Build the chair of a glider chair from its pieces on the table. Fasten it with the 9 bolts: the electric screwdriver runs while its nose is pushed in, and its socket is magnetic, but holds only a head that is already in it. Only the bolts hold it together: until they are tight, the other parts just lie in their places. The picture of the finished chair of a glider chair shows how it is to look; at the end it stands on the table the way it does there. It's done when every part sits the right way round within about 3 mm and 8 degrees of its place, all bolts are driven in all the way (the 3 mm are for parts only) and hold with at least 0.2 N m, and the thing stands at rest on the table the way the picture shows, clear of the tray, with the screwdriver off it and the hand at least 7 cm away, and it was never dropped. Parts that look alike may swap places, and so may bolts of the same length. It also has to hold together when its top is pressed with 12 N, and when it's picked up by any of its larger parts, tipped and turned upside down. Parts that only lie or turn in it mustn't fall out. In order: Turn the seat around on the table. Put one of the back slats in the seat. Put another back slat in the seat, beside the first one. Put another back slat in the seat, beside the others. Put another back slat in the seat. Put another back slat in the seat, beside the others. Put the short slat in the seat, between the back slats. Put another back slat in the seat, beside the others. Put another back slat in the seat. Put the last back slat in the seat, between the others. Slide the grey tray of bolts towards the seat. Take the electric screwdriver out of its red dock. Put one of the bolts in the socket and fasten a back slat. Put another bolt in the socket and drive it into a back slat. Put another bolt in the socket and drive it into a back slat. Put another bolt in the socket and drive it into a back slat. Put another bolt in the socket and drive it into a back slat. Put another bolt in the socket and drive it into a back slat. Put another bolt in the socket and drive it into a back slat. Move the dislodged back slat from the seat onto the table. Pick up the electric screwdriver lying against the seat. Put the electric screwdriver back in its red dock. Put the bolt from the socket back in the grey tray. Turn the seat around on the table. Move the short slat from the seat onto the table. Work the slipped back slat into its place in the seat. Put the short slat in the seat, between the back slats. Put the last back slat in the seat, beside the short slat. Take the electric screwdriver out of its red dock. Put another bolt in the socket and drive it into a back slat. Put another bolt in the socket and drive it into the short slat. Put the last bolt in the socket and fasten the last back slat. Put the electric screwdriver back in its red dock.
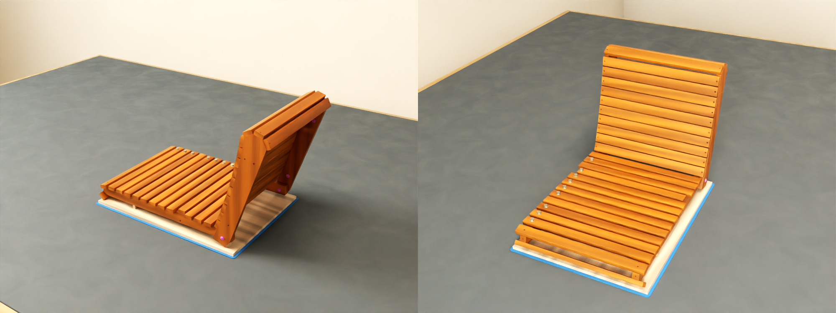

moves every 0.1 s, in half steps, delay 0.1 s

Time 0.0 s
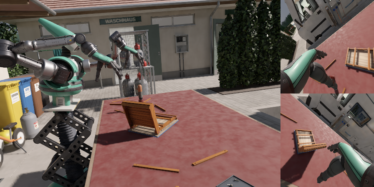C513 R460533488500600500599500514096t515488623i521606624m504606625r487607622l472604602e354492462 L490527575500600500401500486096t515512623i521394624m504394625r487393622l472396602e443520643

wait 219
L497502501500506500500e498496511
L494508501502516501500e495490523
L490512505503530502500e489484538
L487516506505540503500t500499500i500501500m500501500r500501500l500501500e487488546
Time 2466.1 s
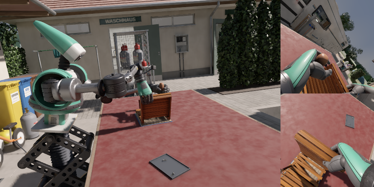C513 R510581536509588546529542414000t517539623i521555621m503549626r488550619l473560608e471537457 L534570562493499400400500507016t515469625i521437626m504438625r487437621l473435609e429583612

Rt504541475
Rm502489492
Rm503486492
Rt504542475
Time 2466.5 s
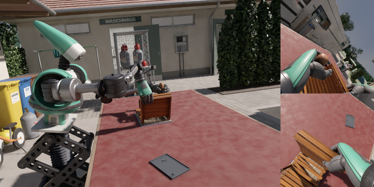C513 R510580536509588547529543414000t518538624i521556622m504550626r488550619l473560608e471537456 L534570562493499400400500507016t515469625i521437626m504438625r487437621l473435609e429583612

Rm500484491
hold
hold
Rm502485492
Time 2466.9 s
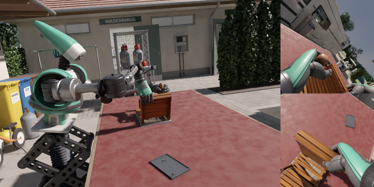C513 R510580536509588547529543414000t517539623i521556622m503550626r488550619l473560608e471538456 L534570562493499400400500507016t515469625i521437626m504438625r487437621l473435609e429583612

hold
hold
hold
hold
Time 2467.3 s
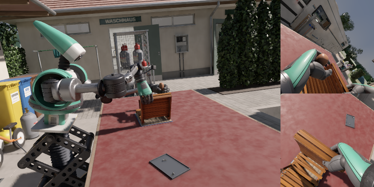C513 R510580536509588548529543415000t518539624i521556622m505550626r488550619l473560608e471538456 L534570562493499400400500507016t515469625i521437626m504438625r487437621l473435609e429583612

hold
hold
hold
hold
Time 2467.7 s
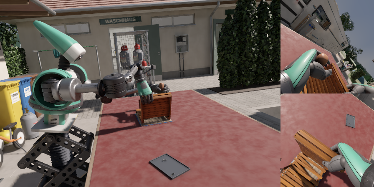C513 R510580536509588547529543415000t518539624i521555621m505549626r488550619l473560608e471538456 L534570562493499400400500507016t515469625i521437626m504438625r487437621l473435609e429583612

hold
hold
Rm500487491
Rm500485491
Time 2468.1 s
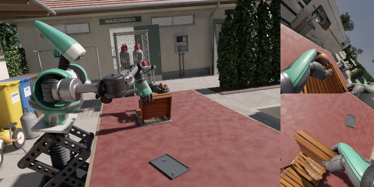C513 R510580536509588547529543415000t518539623i521555622m505550627r488550619l473560608e471538456 L534570562493499400400500507017t515469625i521437626m504438625r487437621l473435609e429583612

hold
Rr500499500
hold
hold
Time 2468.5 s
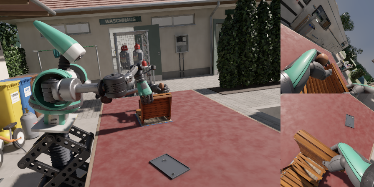C513 R510581536509588547528543414000t518539624i521555621m505549626r488550619l473560608e471537457 L534570562493499400400500507016t515469625i521437626m504438625r487437621l473435609e429583612

hold
hold
hold
hold
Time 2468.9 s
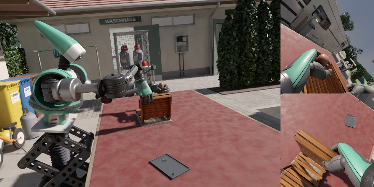C513 R510581536509588547528543414000t518539624i521555621m505549626r488549619l472560608e471538456 L534570562493499400400500507016t515469625i521437626m504438625r487437621l473435609e429583612

hold
Rr500499500
hold
hold
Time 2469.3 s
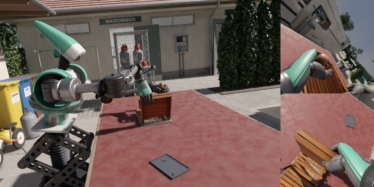C513 R510581536509588547528543414000t518539624i521555621m505549626r488549619l472560608e471537457 L534570562493499400400500507017t515469625i521437626m504438625r487437621l473435609e429583612

hold
hold
Ri499489496r500498500
hold
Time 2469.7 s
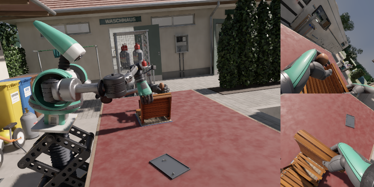C513 R510581536509588547528543414000t518539624i521555621m505549626r488549619l472560608e471537456 L534570562493499400400500507017t515469625i521437626m504438625r487437621l473435609e429583612

hold
L492498516500502500500
Rr501498499 L480498537
L474498555500502500500e480494530
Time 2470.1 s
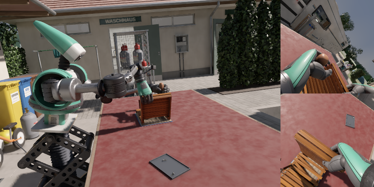C513 R510580536509588547529543415000t518539624i521555621m505549626r488548620l472560608e471537456 L533570563492499400400500508016t515469625i521437626m504438625r487437621l473435609e429583613

L472498558500504500500
L472498539
L470498509
Rm500489493r499500500 L471498486
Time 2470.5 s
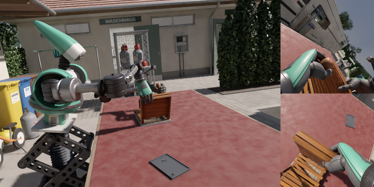C513 R510580537509588547529543415000t518537624i521554621m505548625r489547619l473560608e471537457 L528569572490499400400500510016t515469625i521437626m504438625r487437621l472430610e425583617

Rm500487492r500499500 L473500475502500501500
Rm500489492r500499500 L478500469
Rm500486492 L481500464
Rl500499500 L486500460
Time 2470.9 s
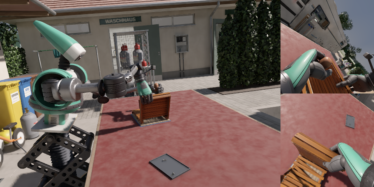C513 R509580536508588547530542414000t516537624i521553621m505549626r488548620l473561609e471537456 L524569569490500400400501510017t515469625i521437626m504438625r487437621l473430610e421585619

Rr500498499 L491500458
L494502465
Rl501498500 L494502477
hold
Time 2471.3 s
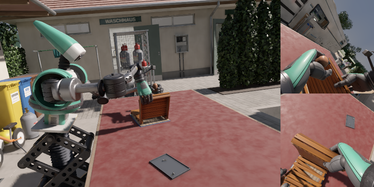C513 R509581536508588546530542414000t514537624i521552621m505549626r488549620l472563609e471537456 L523569563490500401401502510017t515469625i521437626m504438625r487437621l473432609e421586618

Rt508544474i499492497
hold
hold
Rt509544474
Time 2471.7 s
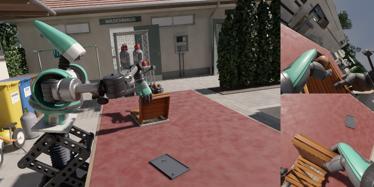C513 R509581536508588546530542415000t514537624i520552620m504549626r488549620l472563609e471537456 L523569563489500401401502511017t515470625i521437626m504438625r487437621l473433609e421586617

hold
hold
hold
hold
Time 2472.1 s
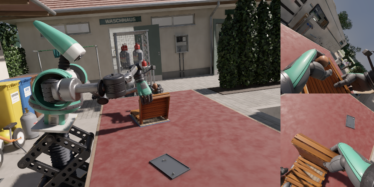C513 R509581536508588546530542415000t514537624i520552620m504549626r488549620l472563609e471537456 L523569562489500401401502511018t515470625i521437626m504438625r487437621l473433609e421586617

hold
hold
hold
hold
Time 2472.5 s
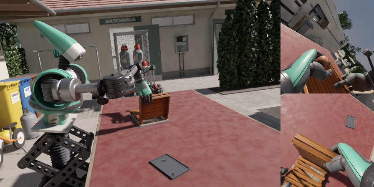C513 R509581536508588547531542415000t514537624i520552620m504549626r488549620l472563609e471537456 L523569562490500401401502510018t515470625i521437626m504438625r487437621l473433609e421586617

hold
Ri500493497
Rt510544474
hold
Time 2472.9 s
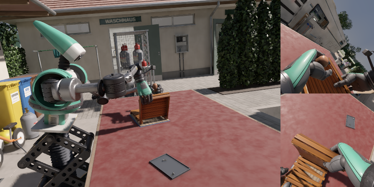C513 R509581536508588546530542415000t514537624i520552620m504549626r488549620l472564609e471537456 L523569562490500401401502510017t515470625i521437626m504438625r487437621l473433609e421586617

Ri500494498
hold
hold
hold
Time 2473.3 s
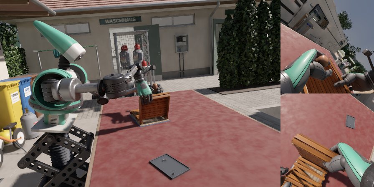C513 R509581536508588546531542415000t515537624i520552620m505549626r488549620l472564609e471537456 L523569562490500401401502510018t515470625i521437626m504438625r487437621l473433609e421586617

hold
hold
Rm501485491
hold
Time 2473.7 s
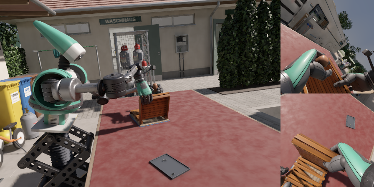C513 R509581536508588546531542415000t516536624i520552620m505549626r488549620l472564609e471537456 L523569562490500401401502510018t515470625i521437626m504438625r487437621l473433609e421587617

Rt506544474i500492497m501486492l501498500
hold
hold
hold
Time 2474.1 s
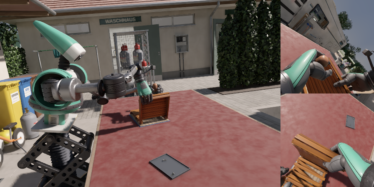C513 R509581536509588546531542415000t515536624i520552620m504549626r488549620l471564609e471537456 L523569562490500401401502510018t515470625i521437626m504438625r487437621l473432609e420587617

hold
hold
hold
hold
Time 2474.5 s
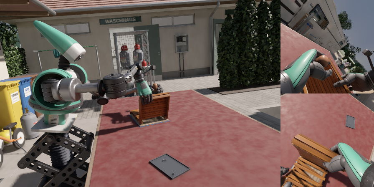C513 R509580536509588546530542415000t515536624i520552620m504549626r488549620l471565609e471537456 L523569562490500401401502510018t515470625i521437626m504438625r487437621l473433609e420587617

hold
hold
hold
hold
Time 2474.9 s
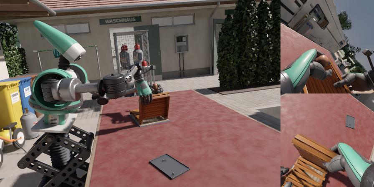C513 R509580536509588546530542415000t515536624i520552620m504549626r488549620l471565609e471537456 L523569562490500401401502510018t515470625i521437626m504438625r487437621l473433609e420587617

hold
hold
hold
hold
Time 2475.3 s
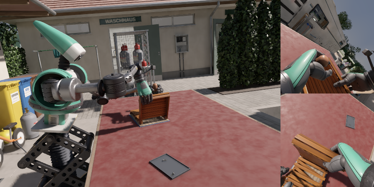C513 R509580536508588546530542415000t515536624i520552620m504549626r488549620l471565609e471537456 L523569562490500401401502510018t515470625i521437626m504438625r487437621l473432609e420587617

hold
hold
hold
hold
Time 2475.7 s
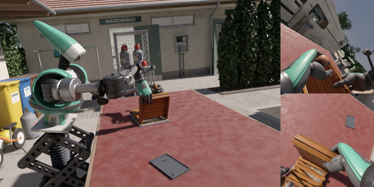C513 R510580536508588546530542414000t515537624i520551620m504549626r488549620l472565609e471537456 L523569562489499401401502511019t515471625i521437626m504438625r487437621l473432609e421587617

hold
hold
hold
hold
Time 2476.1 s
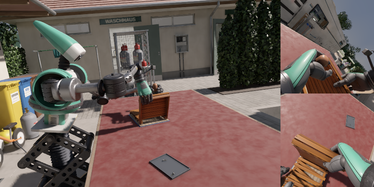C513 R510580536508588546530542415000t514537624i520551620m504549626r488549620l472565609e471537456 L523569562489499401401502511018t515471625i521437626m504438625r487437621l473432609e420587617

hold
Rl500497500
hold
hold
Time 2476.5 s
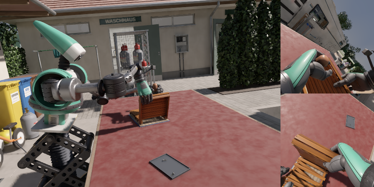C513 R509580536508588546530542415000t514537624i520551620m504549626r488549620l472565609e471537456 L522569562489499401401503510018t515471625i521437626m504438625r487437621l473433609e420587617

hold
hold
hold
Rl501496499
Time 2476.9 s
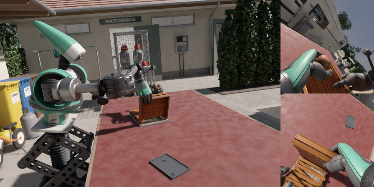C513 R509580536508588546531542415000t514537624i520551620m504549626r488549620l471565609e471537456 L523569562490499401401502510018t515471625i521437626m504438625r487437621l473433609e420587617

hold
Rt508544474
Rl500498500
hold
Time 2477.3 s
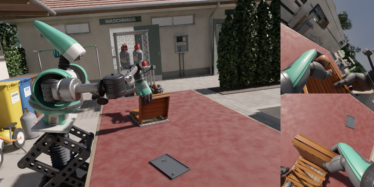C513 R509580536508588546530542415000t514537624i520551620m504549626r488549620l472563609e471537456 L523569562490500401401502510018t515471625i521437626m504438625r487437621l473433609e420587617

hold
hold
hold
hold
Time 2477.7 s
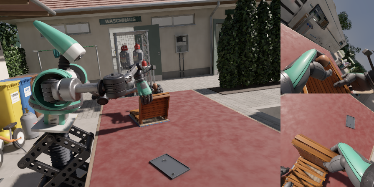C513 R509580536508588546530542415000t514537624i520551620m504549626r488549620l471564609e471537456 L523569562490499401401502510018t515471625i521437626m504438625r487437621l473433609e420587617

hold
hold
hold
hold
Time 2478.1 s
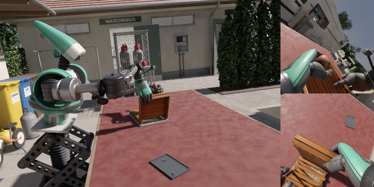C513 R509580536508588546530542415000t514537624i520551620m504549626r488549620l471564609e471537456 L522569562490500401401502510018t515470625i521437626m504438625r487437621l473433609e420587617

hold
hold
Rt509544474
hold
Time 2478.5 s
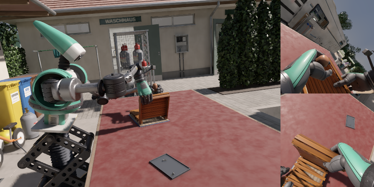C513 R510580536508588546530542415000t514537624i520551620m504549626r488549620l471564609e471537456 L523569562490499401401502510018t515470625i521437626m504438625r487437621l473433609e420587617

hold
hold
hold
hold
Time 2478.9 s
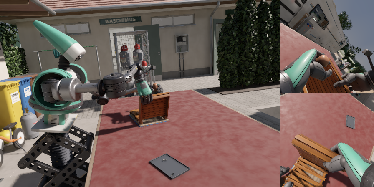C513 R509580536508588546530542415000t514537624i520551620m504549626r488549620l471564609e471537456 L523569562490499401401502510018t515470625i521437626m504438625r487437621l473433609e420587617

hold
hold
hold
hold
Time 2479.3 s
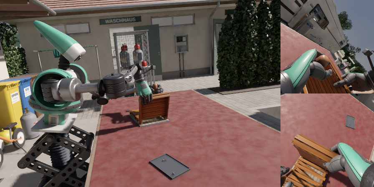C513 R509580536508588546530542415000t514537624i520551620m504549626r488549620l471564609e471537456 L522569562490499401401502510018t515470625i521437626m504438625r487437621l473433609e420587617

hold
hold
L497500493501496506500
L498500489501486506500
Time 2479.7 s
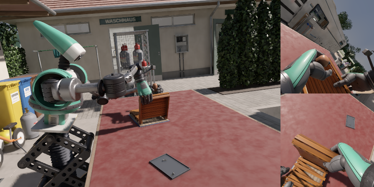C513 R509580536508588546530542415000t514537624i520551620m504549626r488549620l471564609e471537456 L522569562490499401401502510018t515470625i521437626m504438625r487437621l473433609e420587617

L497500483501478506500
L499500476
Rm502485491 L506500468499492504500e499498504
L513500465
